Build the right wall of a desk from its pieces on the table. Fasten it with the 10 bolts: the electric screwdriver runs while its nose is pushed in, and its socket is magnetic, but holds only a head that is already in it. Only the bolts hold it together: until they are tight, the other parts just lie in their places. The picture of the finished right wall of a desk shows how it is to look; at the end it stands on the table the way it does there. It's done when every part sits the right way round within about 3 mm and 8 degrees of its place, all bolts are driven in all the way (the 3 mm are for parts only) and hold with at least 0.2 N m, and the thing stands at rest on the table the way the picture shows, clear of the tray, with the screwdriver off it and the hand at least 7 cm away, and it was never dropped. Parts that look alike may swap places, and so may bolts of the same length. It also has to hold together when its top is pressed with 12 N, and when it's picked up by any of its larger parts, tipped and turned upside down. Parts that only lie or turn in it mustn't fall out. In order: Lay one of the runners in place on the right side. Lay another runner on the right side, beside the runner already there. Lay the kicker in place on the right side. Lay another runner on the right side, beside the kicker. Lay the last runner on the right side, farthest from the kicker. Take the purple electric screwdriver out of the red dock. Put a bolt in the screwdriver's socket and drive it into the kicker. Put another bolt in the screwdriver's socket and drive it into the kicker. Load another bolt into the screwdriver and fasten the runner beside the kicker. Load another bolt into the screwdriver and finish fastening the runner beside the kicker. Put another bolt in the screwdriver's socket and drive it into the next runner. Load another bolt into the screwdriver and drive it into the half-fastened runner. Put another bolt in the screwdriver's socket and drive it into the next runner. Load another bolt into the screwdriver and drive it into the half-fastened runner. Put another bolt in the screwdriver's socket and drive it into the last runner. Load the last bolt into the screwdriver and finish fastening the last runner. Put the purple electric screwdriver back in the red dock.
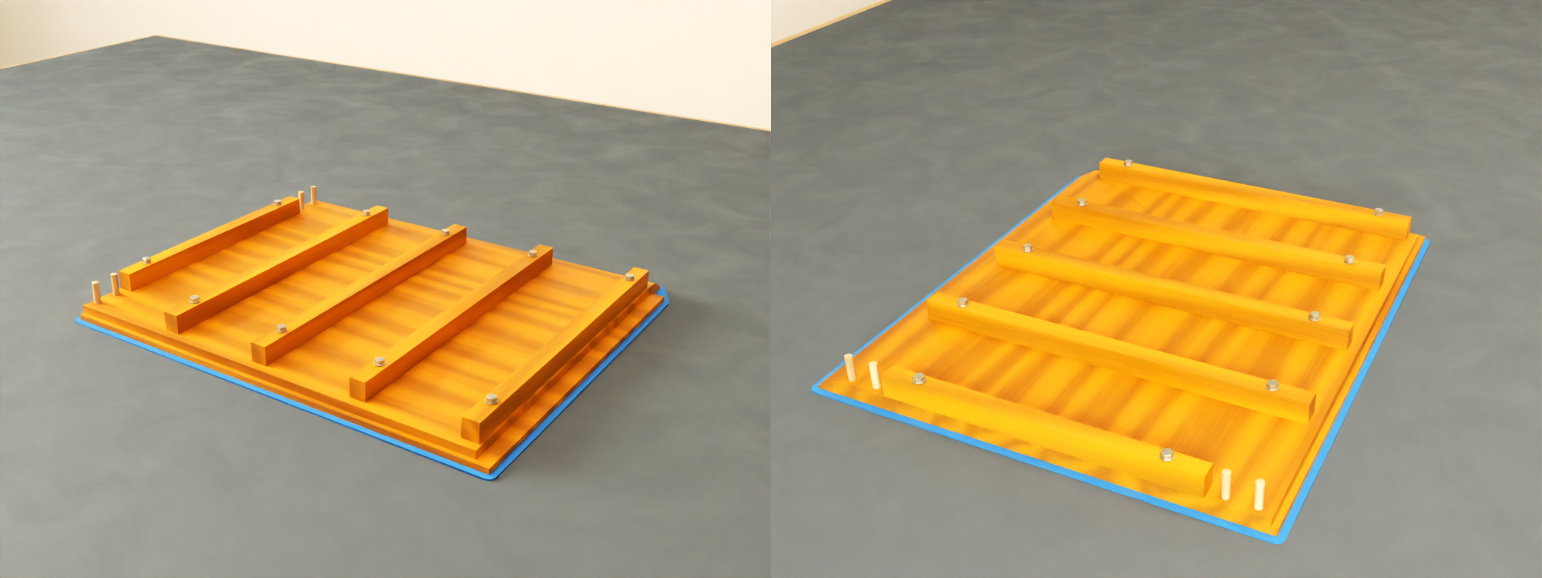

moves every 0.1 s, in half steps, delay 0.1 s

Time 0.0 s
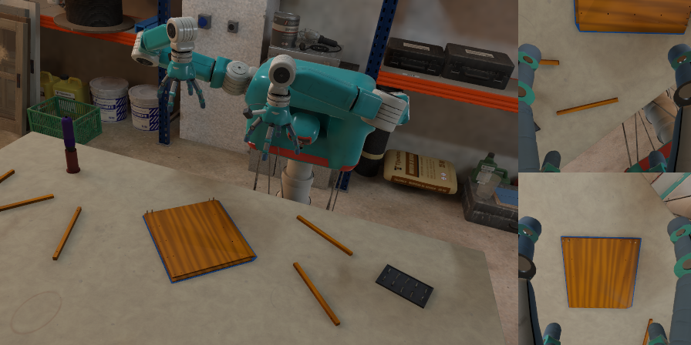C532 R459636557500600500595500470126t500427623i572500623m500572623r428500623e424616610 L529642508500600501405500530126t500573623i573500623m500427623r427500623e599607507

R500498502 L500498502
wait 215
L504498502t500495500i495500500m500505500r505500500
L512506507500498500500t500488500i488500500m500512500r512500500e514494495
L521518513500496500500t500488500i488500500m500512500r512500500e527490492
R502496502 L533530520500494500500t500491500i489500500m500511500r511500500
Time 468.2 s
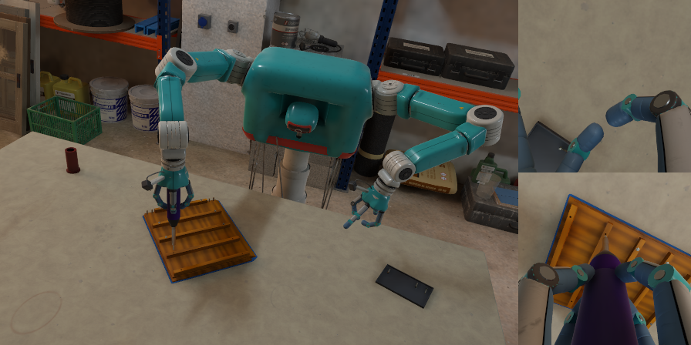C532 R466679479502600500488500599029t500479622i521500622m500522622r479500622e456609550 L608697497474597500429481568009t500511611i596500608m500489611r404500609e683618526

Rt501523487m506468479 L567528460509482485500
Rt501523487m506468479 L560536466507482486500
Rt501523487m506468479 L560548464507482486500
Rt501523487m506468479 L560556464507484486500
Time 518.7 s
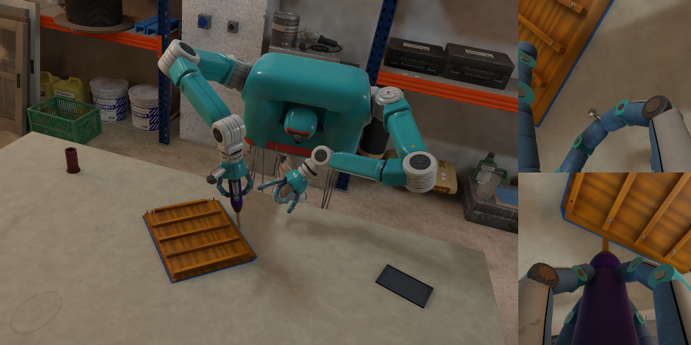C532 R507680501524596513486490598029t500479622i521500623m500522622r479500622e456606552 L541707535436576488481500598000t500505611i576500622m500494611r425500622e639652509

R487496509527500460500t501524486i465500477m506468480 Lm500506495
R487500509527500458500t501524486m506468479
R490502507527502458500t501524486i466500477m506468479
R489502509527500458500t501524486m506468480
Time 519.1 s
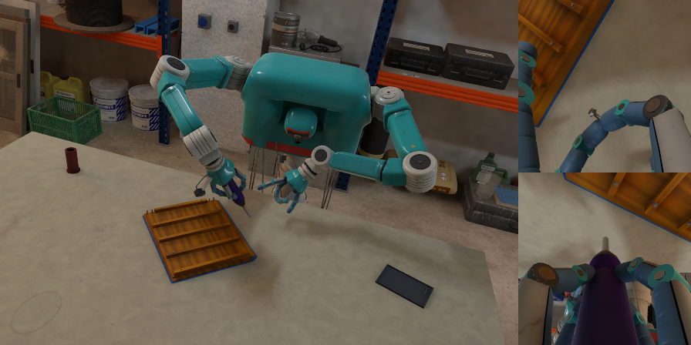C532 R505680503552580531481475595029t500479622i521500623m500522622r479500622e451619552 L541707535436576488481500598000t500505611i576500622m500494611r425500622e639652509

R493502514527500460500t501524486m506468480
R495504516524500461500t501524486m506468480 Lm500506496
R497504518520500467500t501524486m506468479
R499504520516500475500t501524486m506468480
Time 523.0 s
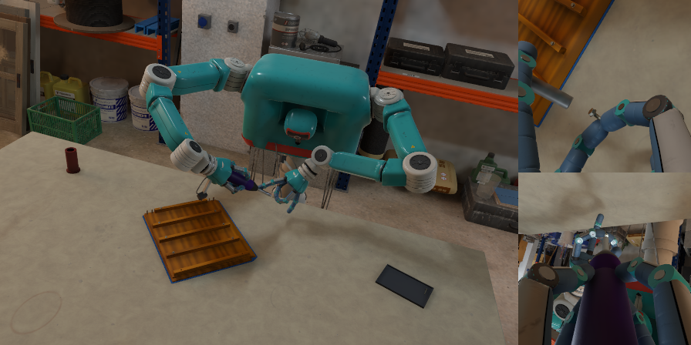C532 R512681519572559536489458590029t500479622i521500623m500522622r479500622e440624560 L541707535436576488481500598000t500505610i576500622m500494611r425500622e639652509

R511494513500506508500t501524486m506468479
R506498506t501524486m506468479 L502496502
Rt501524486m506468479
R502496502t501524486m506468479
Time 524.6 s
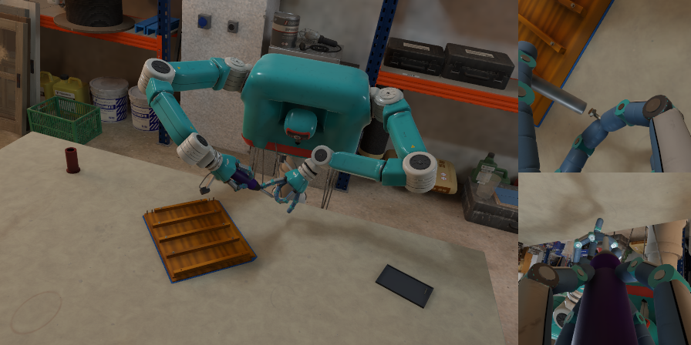C532 R513681521571562534493458591029t500479622i521500623m500522622r479500622e440622561 L541707535436576488481500598000t500505610i576500622m500494611r425500622e639652509

Rt501524486m506468479
Rt501524486m506468479
Rt501524486m506468479
R502494504t501524486m506468479
R504496504t501524486m506468479
R504498504t501524486m506468479
R504498504t501524486m506468479
Rt501524486m506468479
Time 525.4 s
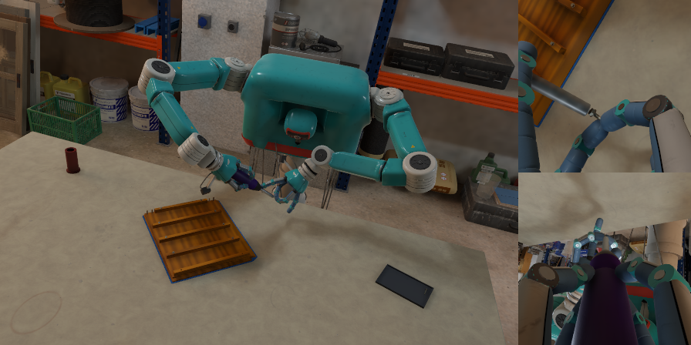C532 R514681521571562534493458591029t500479622i521500623m500522622r479500622e440622561 L541707535436576488481500598000t500505610i576500622m500494611r425500622e639652509

R502496504t501524486m506468479
R502498504t501524486m506468479
R502498502492492496500t501524486m506468479
R502496502485486491500t501524486m506468479
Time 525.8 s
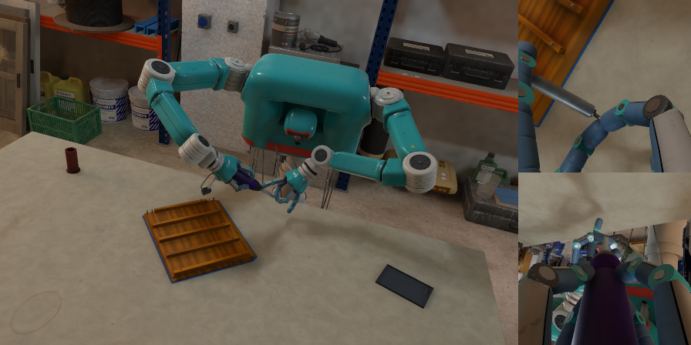C532 R514682522571562534490460591029t500479622i521500623m500522622r479500622e440623561 L541707535436576488481500598000t500505611i576500622m500494611r425500622e639652509

R502496502498498498500t501524486m506468479 Lt500495496m500505497
R500496504515514509500t501524486m506468479
R502494502521520511500t501524486m506468479
R502496502517516509500t501524486m506468479
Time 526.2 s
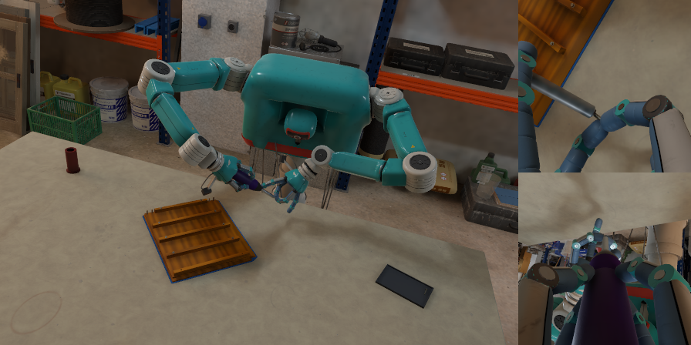C532 R515682522571562534497455589029t500479622i521500623m500522622r479500622e440622561 L542707535436576488481500598000t500505611i576500622m500494611r425500622e639652509

R502496502504502500500t501524486m506468479
R502496502488488493500t501524486m506468479
R500496502486488493500t501524486m506468479
Rt501524486m506468479
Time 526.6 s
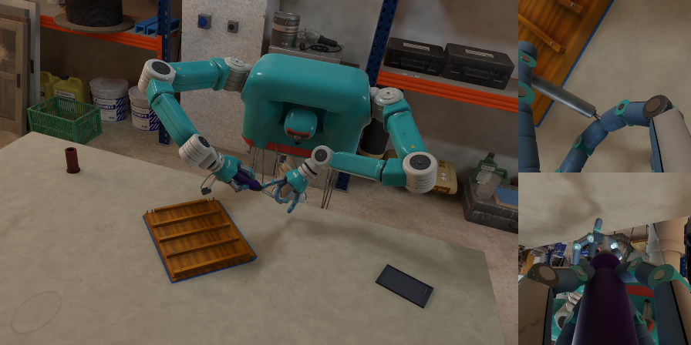C532 R515682522571562534493458590029t500479622i521500623m500522622r479500622e440623561 L542707535436576488481500598000t500505611i576500622m500494611r425500622e639652509

Rt501524486m506468479
Rt501524486m506468479
Rt501524486m506468479
Rt501524486m506468479
Rt501524486m506468479
Rt501524486m506468479
Rt501524486m506468479
Rt501524486m506468479
Rt501524486m506468479
Rt501524486m506468479
Rt501524486m506468479
Rt501523486m506468479
Rt501523486m506468479
Rt501524486m506468479
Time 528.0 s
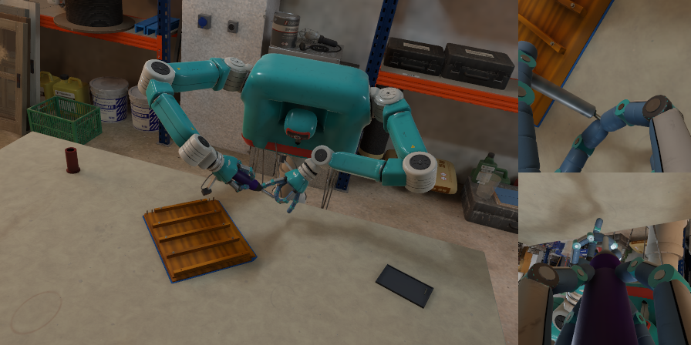C532 R515682522571562534493458591029t500479622i521500623m500522622r479500622e440623561 L542707535436576488481500598000t500505611i576500622m500494611r425500622e639652509

Rt501524486m506468479
Rt501523486m506468479
Rt501523487m506468479
Rt501523487m506468479
Rt501523487m506468479
Rt501524487m506468479
Rt501524487m506468479
Rt501524487m506468479
Rt501524486m506468479
Rt501524486m506468479
Rt501524486m506468479
Rt501524486m506468479
Rt501524486m506468479
Rt501524486m506468479
Rt501524486m506468479
Rt501524486m506468479
Rt501524486m506468479
Rt501524486m506468479r531500481
Rt501524486m506468479
Rt501524486m506468479
Rt501524487m506468479 L500498502t500497497m500504498
Rt501524487m506468479 Lt500499499m500501499
Rt501524487i465500477m506468479 Lt500501500m500499500
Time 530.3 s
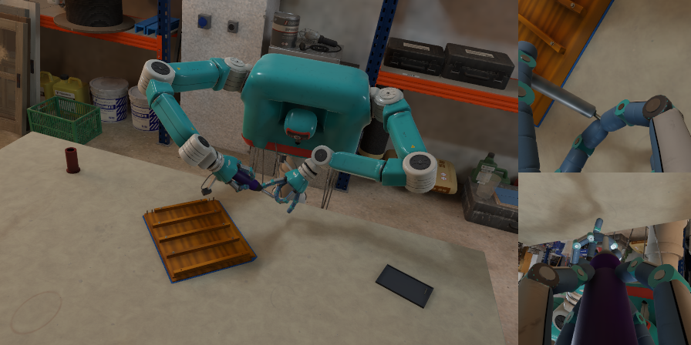C532 R515682522571562534493458591029t500479623i521500623m500522622r479500622e440623561 L541707535436576488481500598000t500505611i576500622m500494611r425500622e639652509

Rt501524486m506468478 Lt500502500m500497500
Rt501524486m506468479 Lt500504500m500496500
Rt501524487m506468479 Lt500505500i501500499m500495500r499500499
Rt501524486m506468479 Lt500506500i511500494m500495500r490500495
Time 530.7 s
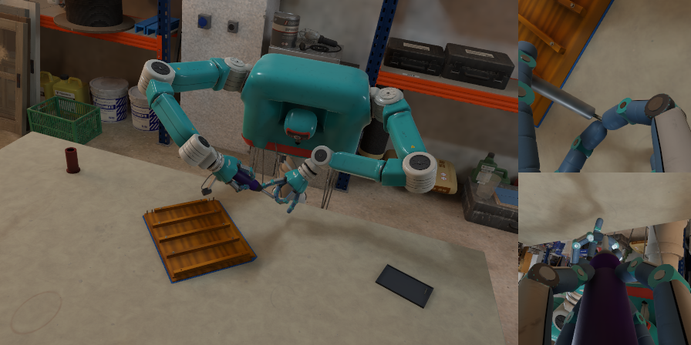C532 R515682522571562534493458591029t500479623i521500623m500522622r479500622e440623561 L541707535436576488481500598003t500508611i576500622m500491611r425500622e639652509

Rt501524486i466500477m506468479 Lt500504500i512500493r486500492
Rt501524486m506468479 Lt500502500i511500493r488500493
Rt501524486i465500476m506468479 Li511500492r490500493
Rt501524486m506468479 Li510500493r493500495
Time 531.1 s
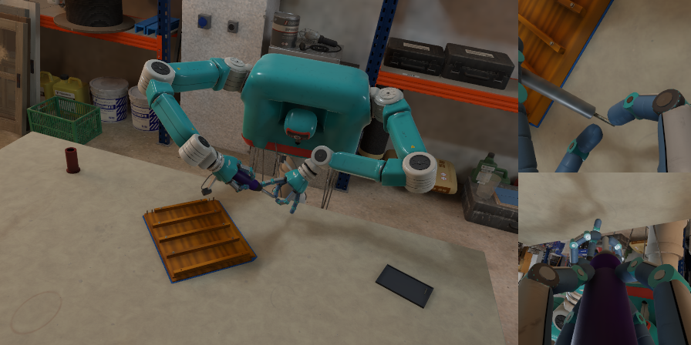C532 R515682522571562534493458591029t500479623i521500623m500522622r479500622e440623561 L541707535436576488481500598012t500513611i586500616m500488611r412500615e639652509

Rt501524486m506468479 Lr494500496
Rt501524486i466500477m506468479 Li508500493r496500497
R496492502t501524486m506468479 Li503500497r497500498
R490486497t501524486m506468479 Li501500499
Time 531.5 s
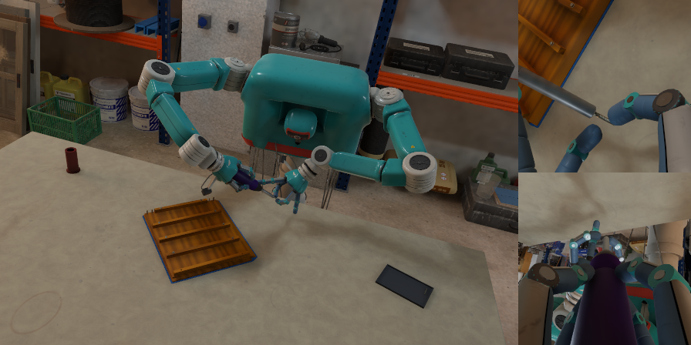C532 R515682522571562534493458591029t500479623i521500623m500522622r479500622e440623561 L541707535436576488481500598012t500513611i597500608m500487611r405500610e639652509

R483476491t501524486m506468479
R479470483t501524486m506468479
R480470469t501524486m506468479
R485474455498498504500t501524486m506468479
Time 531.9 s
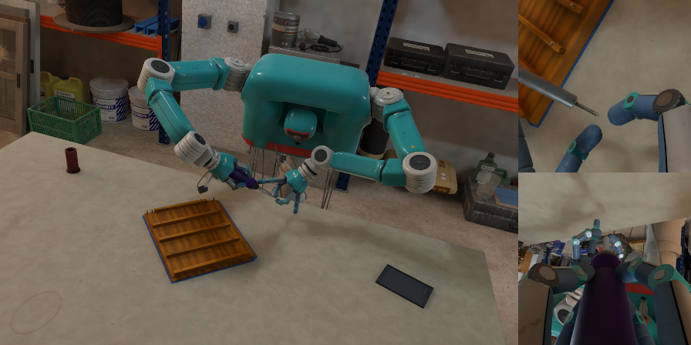C532 R511678519571562534493458591029t500479623i521500623m500522622r479500622e440622560 L541707535436576488481500598012t500513611i597500608m500487611r404500609e639652509

R495478446491496513500t501524486m506468479 L502498502
R505482444482494525500t501524486m506468479 L508502504
R513484449476494533500t501524486m506468479e548456469 L524508507504496500500t500498499i498500502m500504498r501500501
R519486451472492536500t501524486m506468479 L540508506510486499500t500496498i495500504m500507496r504500503
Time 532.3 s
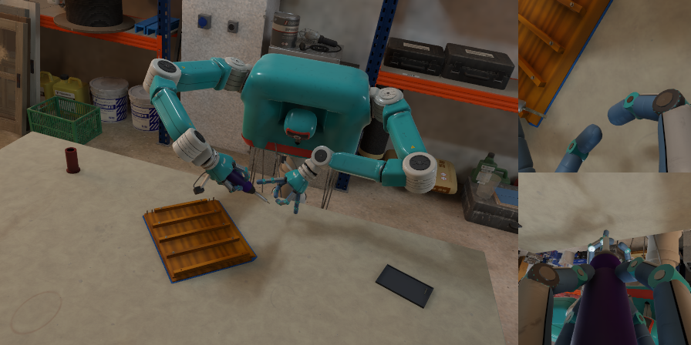C532 R510675507561573530495466594029t500479623i521500623m500522622r479500622e449616554 L543708535436576488481499598012t500513611i597500608m500487611r404500609e641654509

R521488453471490540500t501524486m506468479 L555486487526468498500t500495497i495500504m500507496r505500505
R519492453473490540500t501524486i465500476m506468479 L562464466538452496500i495500504m500505497r505500504
R519490453473490540500t501524486m506468479 L565456458540446494500t500502502i504500497m500496503r496500497
R519490457475488541500t501524486m506468479 L561458460538446494500t500503503e563458512
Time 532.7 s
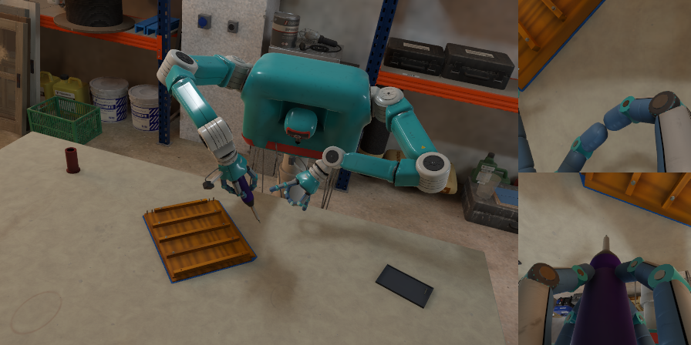C532 R513674495534592517495484599029t500479623i521500623m500522622r479500622e463607548 L555704530441580488455480587001t500508608i592500612m500494607r409500613e655650512

R519492457477488541500t501524486m506468479 L561464460536444496500
R516498461480490537500t501524486m506468479 L563472456536440496500
R512508473484492527500t501524486m506468479 L571478454538434494500m500499501e561470524
R505514486491494515500t501524486m506468479 L573480452538428494500
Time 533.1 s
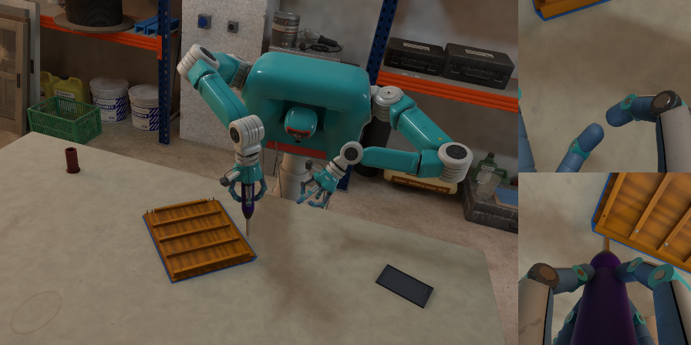C532 R516675486506600503489498599029t500479623i521500623m500522622r479500622e477603544 L569698521449585487423461551009t500511611i596500609m500489611r404500609e668642516

R500516496496498506500t501524486m506468479 L575482449540424494500
R502512500t501524486m506468479r531500480 L578488445540422494500
R500506502t501524486m506468479 L580490443541420492500e544468529
R500500504t501524486m506468479 L580494443539420492500
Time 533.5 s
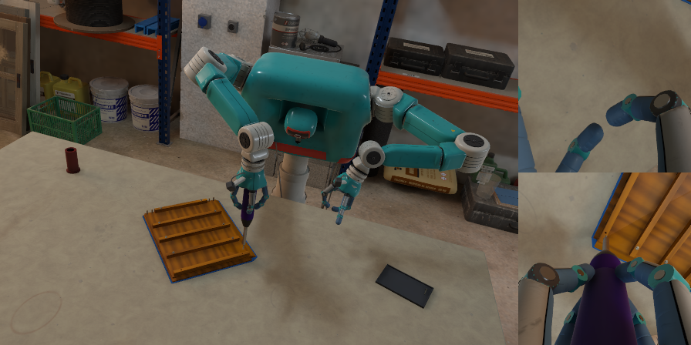C532 R517679484502600500487500599029t500479623i521500623m500522622r479500622e478605543 L586695509460591488410459487009t500511611i596500609m500489611r404500609e680636523

Rt501524486m506468479 L580496443535418492500
Rt501524486m506468479 L582500445531418492500
R500494502t501524486m506468479 L579502447525416492500
Rt501524486m506468479 L575502447521416491500
